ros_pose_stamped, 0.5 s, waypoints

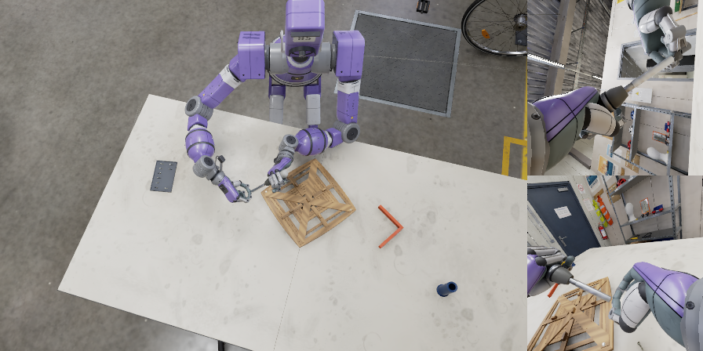R 562 -196 121, -14 81 -57, 99 17 0, 0, tips 18 41 105, 19 52 106, 7 45 65, -10 43 57. L 599 -75 215, 95 26 -18, -31 66 -68, 0, tips 35 -63 103, 20 -37 69, 5 -36 69, -9 -33 63. Base. Camera 1170 -88 1689, -40 -4 -92, -1 100 -3
right_pose: {position: {x: 0.5621, y: -0.1961, z: 0.1208}, orientation: {x: -0.572, y: -0.678, z: -0.296, w: 0.355}}
right_gripper: {position: 0.0000}
right_thumb: {thumb_x: 0.0179, thumb_y: 0.0414, thumb_z: 0.1054}
right_index: {index_x: 0.0193, index_y: 0.0520, index_z: 0.1064}
right_middle: {middle_x: 0.0068, middle_y: 0.0446, middle_z: 0.0650}
right_ring: {ring_x: -0.0101, ring_y: 0.0427, ring_z: 0.0575}
left_pose: {position: {x: 0.5988, y: -0.0750, z: 0.2146}, orientation: {x: -0.379, y: 0.667, z: -0.157, w: 0.621}}
left_gripper: {position: 0.0000}
left_thumb: {thumb_x: 0.0354, thumb_y: -0.0632, thumb_z: 0.1027}
left_index: {index_x: 0.0198, index_y: -0.0366, index_z: 0.0689}
left_middle: {middle_x: 0.0051, middle_y: -0.0356, middle_z: 0.0685}
left_ring: {ring_x: -0.0094, ring_y: -0.0325, ring_z: 0.0627}
base: {forward: 0.0000, left: 0.0000, turn_left: 0.000}

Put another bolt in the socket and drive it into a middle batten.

right_pose: {position: {x: 0.5629, y: -0.2022, z: 0.1145}, orientation: {x: -0.572, y: -0.678, z: -0.296, w: 0.355}}
right_thumb: {thumb_x: 0.0182, thumb_y: 0.0434, thumb_z: 0.1041}
right_index: {index_x: 0.0199, index_y: 0.0508, index_z: 0.1059}
right_middle: {middle_x: 0.0068, middle_y: 0.0446, middle_z: 0.0652}
right_ring: {ring_x: -0.0100, ring_y: 0.0427, ring_z: 0.0576}
left_pose: {position: {x: 0.5986, y: -0.0750, z: 0.2151}, orientation: {x: -0.380, y: 0.669, z: -0.157, w: 0.619}}
left_thumb: {thumb_x: 0.0340, thumb_y: -0.0643, thumb_z: 0.1023}
left_index: {index_x: 0.0216, index_y: -0.0465, index_z: 0.0568}
left_middle: {middle_x: 0.0051, middle_y: -0.0436, middle_z: 0.0595}
left_ring: {ring_x: -0.0102, ring_y: -0.0406, ring_z: 0.0537}
base: {forward: 0.0001, left: 0.0001, turn_left: 0.000}
